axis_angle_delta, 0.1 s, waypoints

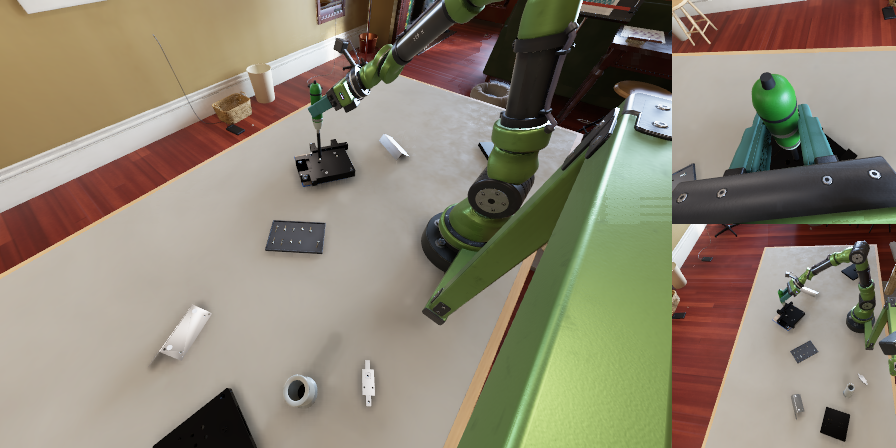R 491 -19 193, 75 32 -58, 33 -94 -9, 31. Camera 28 444 537, 38 -45 -81, -76 -65 0

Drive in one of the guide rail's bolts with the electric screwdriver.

position: 0.0 0.0 -0.1; rotation: -0.69 -0.73 -0.04 0.9; gripper: 0.0
